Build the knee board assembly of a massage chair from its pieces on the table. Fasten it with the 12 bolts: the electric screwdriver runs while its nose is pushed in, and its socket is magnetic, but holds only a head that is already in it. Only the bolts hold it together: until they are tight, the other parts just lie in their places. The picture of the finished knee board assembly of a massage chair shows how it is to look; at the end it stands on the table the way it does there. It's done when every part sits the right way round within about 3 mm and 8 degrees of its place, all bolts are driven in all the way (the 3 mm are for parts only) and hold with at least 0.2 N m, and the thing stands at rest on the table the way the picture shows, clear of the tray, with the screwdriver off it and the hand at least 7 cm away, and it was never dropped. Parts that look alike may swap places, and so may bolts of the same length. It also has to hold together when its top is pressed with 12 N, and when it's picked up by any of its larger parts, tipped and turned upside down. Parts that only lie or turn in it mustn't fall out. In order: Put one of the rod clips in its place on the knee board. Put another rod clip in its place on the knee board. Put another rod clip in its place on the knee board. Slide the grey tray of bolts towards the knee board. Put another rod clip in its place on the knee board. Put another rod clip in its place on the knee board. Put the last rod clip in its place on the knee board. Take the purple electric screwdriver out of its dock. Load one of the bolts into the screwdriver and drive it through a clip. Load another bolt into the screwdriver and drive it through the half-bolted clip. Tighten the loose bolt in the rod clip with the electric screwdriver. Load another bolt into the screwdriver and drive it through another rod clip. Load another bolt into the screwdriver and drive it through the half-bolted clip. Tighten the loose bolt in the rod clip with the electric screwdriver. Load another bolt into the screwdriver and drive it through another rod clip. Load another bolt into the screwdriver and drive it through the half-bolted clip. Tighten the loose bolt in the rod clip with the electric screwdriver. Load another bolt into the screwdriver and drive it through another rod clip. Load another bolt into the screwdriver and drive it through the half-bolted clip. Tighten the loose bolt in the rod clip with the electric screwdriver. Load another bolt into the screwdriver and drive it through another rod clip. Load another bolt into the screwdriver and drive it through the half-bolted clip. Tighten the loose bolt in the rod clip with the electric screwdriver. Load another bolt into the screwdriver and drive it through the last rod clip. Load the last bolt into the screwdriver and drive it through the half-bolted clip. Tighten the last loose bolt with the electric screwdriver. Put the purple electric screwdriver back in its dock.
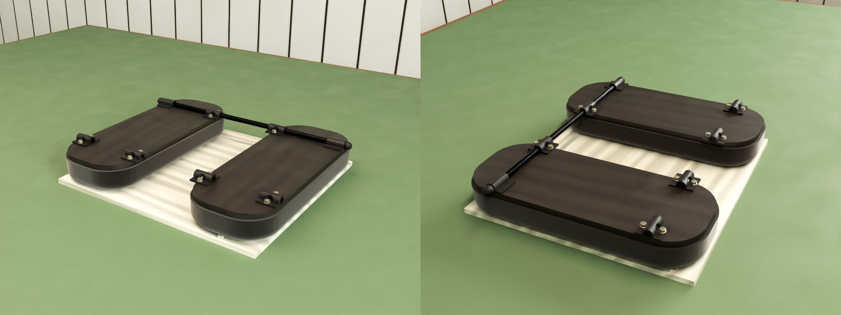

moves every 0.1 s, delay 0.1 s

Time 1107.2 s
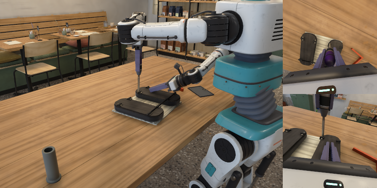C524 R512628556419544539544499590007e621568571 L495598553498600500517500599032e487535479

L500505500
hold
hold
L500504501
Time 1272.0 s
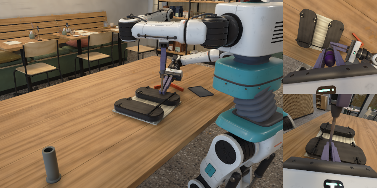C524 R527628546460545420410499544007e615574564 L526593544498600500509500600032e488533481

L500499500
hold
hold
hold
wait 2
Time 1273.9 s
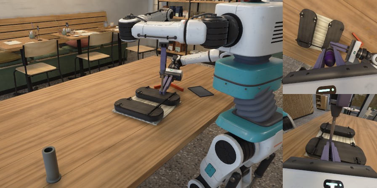C524 R527628546460545420410499544007e615574564 L526593544498600500509500600032e488533481

hold
hold
hold
hold
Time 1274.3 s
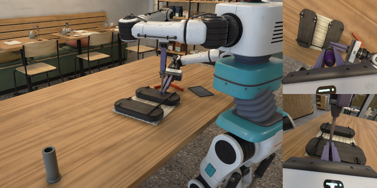C524 R527628546460545420410499544007e615574564 L526593544498600500509500600032e488533481

hold
hold
hold
hold
hold
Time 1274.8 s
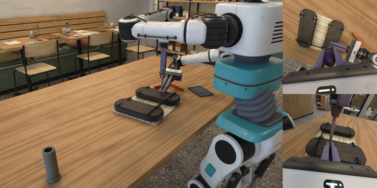C524 R527628546460545420410499544007e615574564 L526593544498600500509500600032e488533481

hold
L500498501
L501491499
L502486496
L508489484
L513497472e494497485
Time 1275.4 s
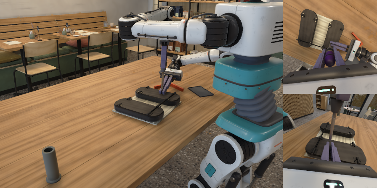C524 R527628546460544420410499544007e615574564 L527589542498600500509500600032e487532480

Re502503501 L514504470
L512508475
L508510484
L504509492
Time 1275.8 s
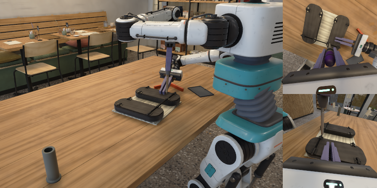C524 R527628546460545420410499544007e615574564 L533591531498600500509500600032e485533475

hold
L500501500
hold
hold
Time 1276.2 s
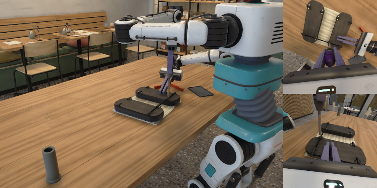C524 R527628546460545420410499544007e615574564 L534593529498600500509500600032e485534474

hold
hold
hold
hold
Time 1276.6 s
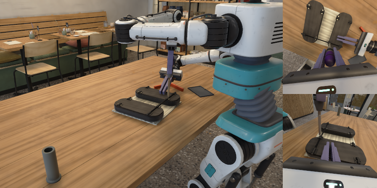C524 R527628546460545420410499544007e615574564 L534593529498600500509500600032e485534474

hold
hold
hold
hold
hold
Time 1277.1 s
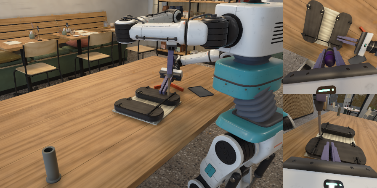C524 R527628546460545420410499544007e615574564 L534593529498600500509500600032e485534474

hold
hold
hold
hold
hold
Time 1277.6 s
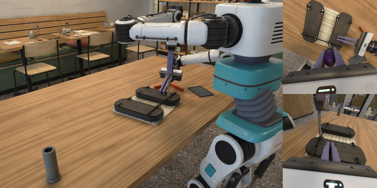C524 R527628546460545420410499544007e615574564 L534593529498600500509500600032e485534474

hold
hold
hold
hold
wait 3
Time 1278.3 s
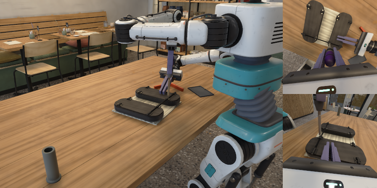C524 R527628546460545420410499544007e615574564 L534593529498600500509500600032e485534474

hold
hold
hold
hold
hold
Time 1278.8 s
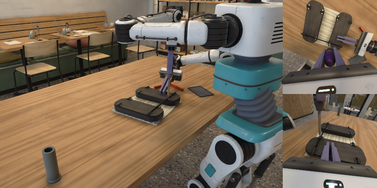C524 R527628546460545420410499544007e615574564 L534593529498600500509500600032e485534474

hold
hold
hold
hold
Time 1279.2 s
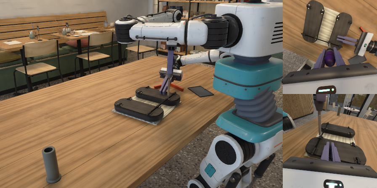C524 R527628546460545420410499544007e615574564 L534593529498600500509500600032e485534474

hold
hold
hold
hold
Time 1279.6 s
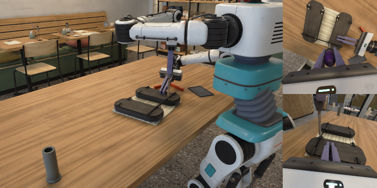C524 R527628546460545420410499544007e615574564 L534593529498600500509500600032e485534474

hold
hold
hold
hold
hold
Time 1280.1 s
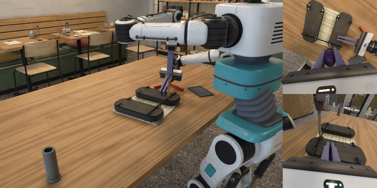C524 R527628546460545420410499544007e615574564 L534593529498600500509500600032e485534474

hold
L498500500
L494502502
L492505503
L493506502
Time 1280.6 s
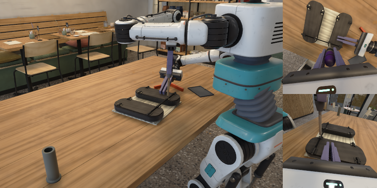C524 R527628546460545420410499544007e615574564 L532594530498600500509500600032e485534473

L495506501
L497504501
L499503500
L500502500e499497499
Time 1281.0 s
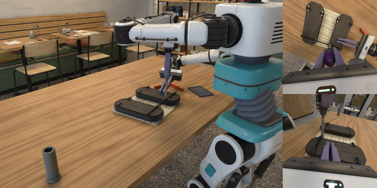C524 R527628546460545420410499544007e615574564 L531596530498600500509500600032e484536473

Re501501500 L500502500
hold
L499503500
hold
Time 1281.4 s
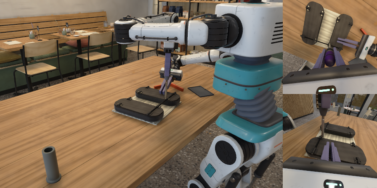C524 R527628546460545420410499544007e615574564 L531596530498600500509500600032e484534472

hold
hold
hold
hold
hold
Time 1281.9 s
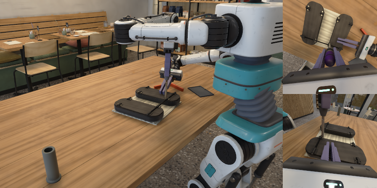C524 R527628546460545420410499544007e615574564 L531596530498600500509500600032e484534472

hold
hold
hold
hold
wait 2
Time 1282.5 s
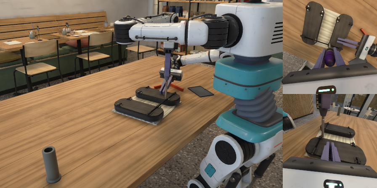C524 R527628546460545420410499544007e615574564 L531596530498600500509500600032e484534472

hold
L500500500
L500498500
L500498500
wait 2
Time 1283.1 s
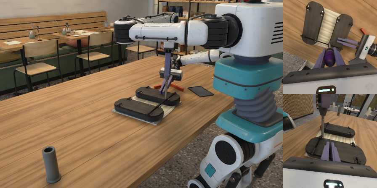C524 R527628546460545420410499544007e615574564 L531596530498600500509500600032e484534472

L500501501
L500502501
L500502500
L499502500
